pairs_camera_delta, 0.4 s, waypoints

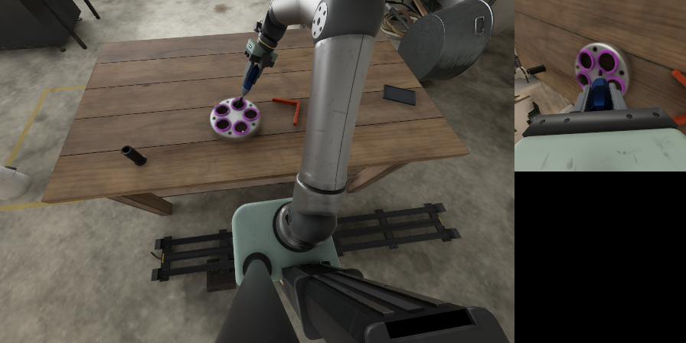R -30 -361 673, -46 56 69, 76 -15 63, 33. Base. Camera 631, 0 -40 -91

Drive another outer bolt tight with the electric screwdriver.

position x=+1 y=-16 z=-9 rotation rx=+1.8 ry=+3.8 rz=-1.5 grip=-10 | base forward=+0 left=+0 turn_left=+0.0
